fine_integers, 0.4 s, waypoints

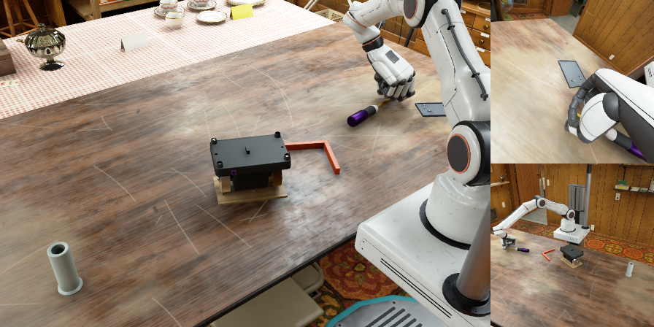R 572 -389 4, 7 -13 -99, -97 -23 -4, 0, tips 25 59 154, 27 75 156, 9 64 89, -14 61 79, -31 59 72. Camera -271 785 766, 66 -46 -60, -58 -82 0
57219,-38919,398,24084,-19130,2036,0,2466,5874,15410,2692,7460,15584,897,6393,8930,-1402,6127,7947,-3098,5938,7207

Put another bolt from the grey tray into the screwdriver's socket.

56935,-38922,199,22559,-19170,-780,0,2566,6174,15210,2692,7260,15484,897,6292,9445,-1412,6009,8309,-3007,5826,7567
